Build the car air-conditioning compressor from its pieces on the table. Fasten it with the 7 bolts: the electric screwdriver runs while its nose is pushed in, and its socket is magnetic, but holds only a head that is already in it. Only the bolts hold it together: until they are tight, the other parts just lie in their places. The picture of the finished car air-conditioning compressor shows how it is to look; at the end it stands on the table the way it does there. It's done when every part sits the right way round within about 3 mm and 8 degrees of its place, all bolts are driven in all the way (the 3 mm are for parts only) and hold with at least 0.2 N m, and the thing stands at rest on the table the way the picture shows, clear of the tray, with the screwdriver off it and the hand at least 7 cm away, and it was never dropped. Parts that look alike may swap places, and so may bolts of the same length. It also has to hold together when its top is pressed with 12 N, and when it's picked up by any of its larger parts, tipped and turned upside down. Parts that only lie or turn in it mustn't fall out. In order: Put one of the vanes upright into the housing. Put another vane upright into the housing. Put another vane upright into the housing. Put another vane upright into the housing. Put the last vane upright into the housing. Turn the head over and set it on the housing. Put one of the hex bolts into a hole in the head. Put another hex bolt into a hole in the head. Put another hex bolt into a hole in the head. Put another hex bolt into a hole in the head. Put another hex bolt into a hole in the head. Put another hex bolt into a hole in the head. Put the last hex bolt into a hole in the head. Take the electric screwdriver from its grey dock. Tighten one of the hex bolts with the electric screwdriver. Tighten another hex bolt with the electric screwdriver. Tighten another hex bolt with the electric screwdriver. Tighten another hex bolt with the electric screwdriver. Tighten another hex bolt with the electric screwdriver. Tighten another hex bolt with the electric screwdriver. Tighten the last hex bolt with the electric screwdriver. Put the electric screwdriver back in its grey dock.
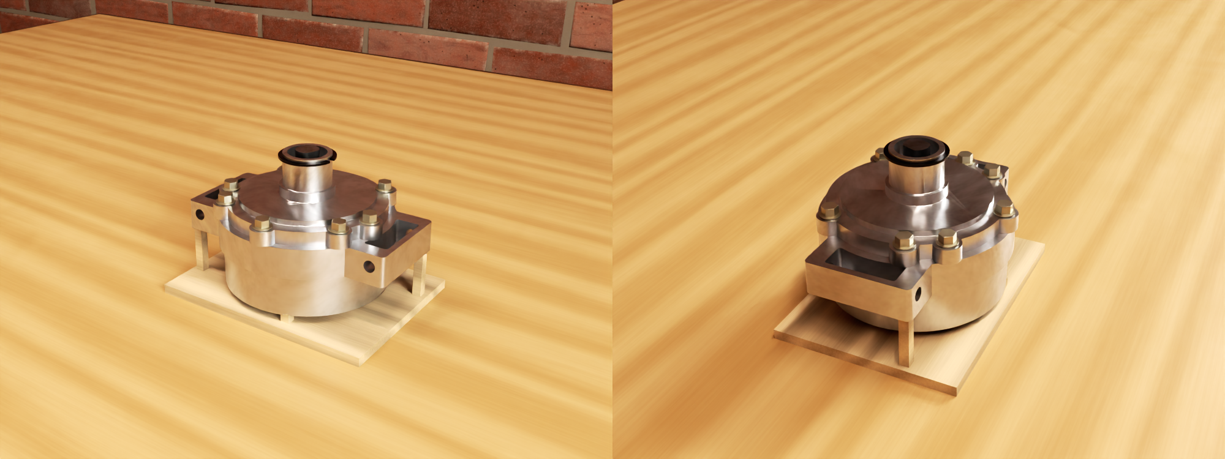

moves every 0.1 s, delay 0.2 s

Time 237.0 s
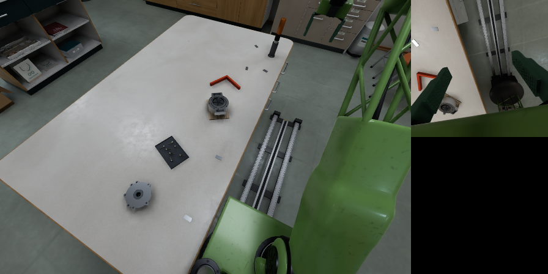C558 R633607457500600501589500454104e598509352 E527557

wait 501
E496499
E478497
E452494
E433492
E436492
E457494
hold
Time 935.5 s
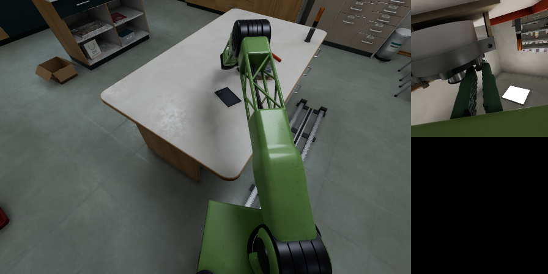C555 R596662521595513527473500596010e542579417 E510555

hold
hold
hold
hold
hold
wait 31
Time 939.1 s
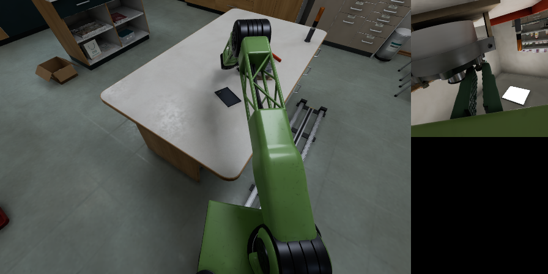C555 R596662521595513527472500596010e542579416 E510555

hold
R501500500500500500514
R501500500500500500506
hold
hold
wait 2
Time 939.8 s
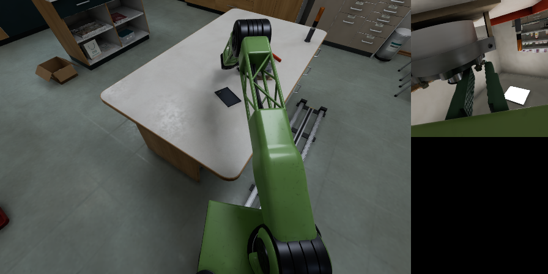C555 R597662521595513527472500596017e543579416 E510555

R499495500500500501500
R499486499
R493483494498498505504
R482490487496496510500
R474495480496495514500
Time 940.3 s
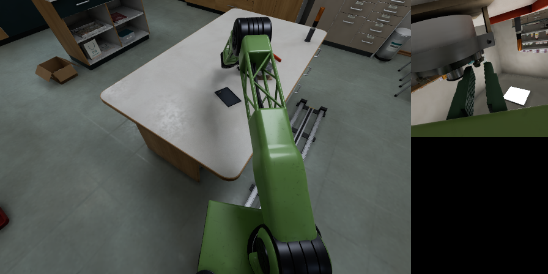C555 R596659521595514527472500596017e542576416 E510555

R473500476495495516500
R474502475494495517500
R471502475493495517500
R469505475493494516500
R470507475493494516500
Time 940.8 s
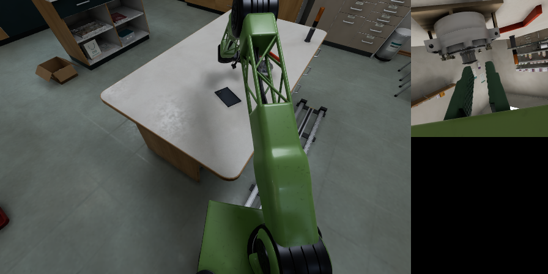C555 R584657510586538533464500593021e538554406 E510555

R471509476493495516500
R470510477492495516500
R469513477492494516504
R469517477491494516500
R469518475491494516500
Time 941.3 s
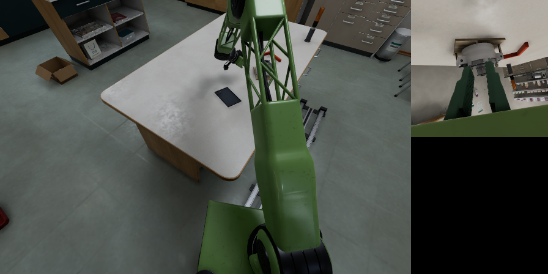C555 R568660497568564535454500589021e535537395 E510555

R469517473491494516500
R470514472490494515500
R468512473490494515500
R468511473490494515500
R469509472489494515500
